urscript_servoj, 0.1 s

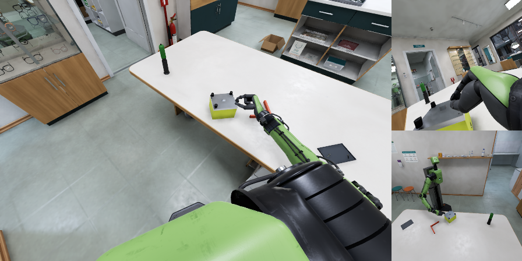R joints -4 47 71 25 101, 548 -450 892, 76 55 -35, 65 -60 47, 6, tips 15 32 124, 16 59 126, 7 45 63, -10 43 56. Torso joints 692. Base. Head -22 56. Camera 116 -27 1435, 52 -21 -83, -38 -93 0
servoj([-0.0771, 0.8166, 1.2431, 0.4408, 1.7634])
rq_move(240)
set_thumb([0.015, 0.032, 0.124])
set_index([0.016, 0.059, 0.126])
set_middle([0.007, 0.045, 0.063])
set_ring([-0.010, 0.043, 0.056])
set_torso([0.692])
set_base([0.000, 0.000, 0.0000])
set_head([-0.3855, 0.9772])

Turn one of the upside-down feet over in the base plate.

servoj([-0.0859, 0.8377, 1.2667, 0.4342, 1.6277])
rq_move(255)
set_thumb([0.016, 0.041, 0.122])
set_index([0.017, 0.051, 0.123])
set_ring([-0.010, 0.042, 0.056])
set_base([0.000, 0.000, -0.0001])
set_head([-0.3847, 0.9745])
